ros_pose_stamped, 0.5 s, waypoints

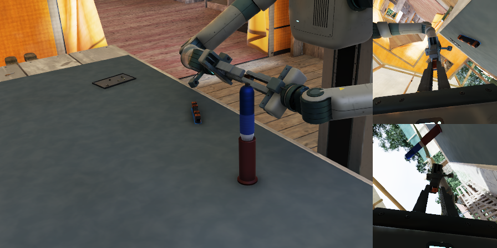R 523 141 148, 4 100 5, -71 6 -71, 29. L 528 169 153, 0 -100 0, 71 0 -71, 11. Base. Camera 1254 1118 573, -43 -80 -42, -86 50 -6
right_pose: {position: {x: 0.5235, y: 0.1410, z: 0.1482}, orientation: {x: -0.632, y: 0.276, z: 0.265, w: 0.674}}
right_gripper: {position: 0.0295}
left_pose: {position: {x: 0.5279, y: 0.1694, z: 0.1526}, orientation: {x: 0.270, y: 0.652, z: -0.655, w: 0.271}}
left_gripper: {position: 0.0114}
base: {forward: 0.0000, left: 0.0000, turn_left: 0.000}

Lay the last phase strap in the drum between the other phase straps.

right_pose: {position: {x: 0.5245, y: 0.1439, z: 0.1479}, orientation: {x: -0.628, y: 0.278, z: 0.264, w: 0.678}}
left_pose: {position: {x: 0.5279, y: 0.1693, z: 0.1527}, orientation: {x: 0.270, y: 0.652, z: -0.655, w: 0.271}}
left_gripper: {position: 0.0094}
base: {forward: 0.0000, left: -0.0001, turn_left: 0.000}
